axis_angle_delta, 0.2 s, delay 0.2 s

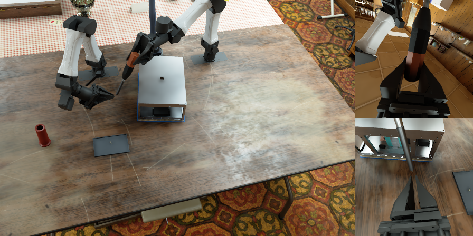R 305 -275 851, 14 80 -58, 98 -5 17, 9. L 284 -177 1026, 54 -83 10, 84 53 -13, 34. Camera 1401 -410 2071, -58 25 -78, 29 95 9

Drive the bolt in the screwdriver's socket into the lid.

left position: 0.0 0.0 0.0; gripper: 2.4
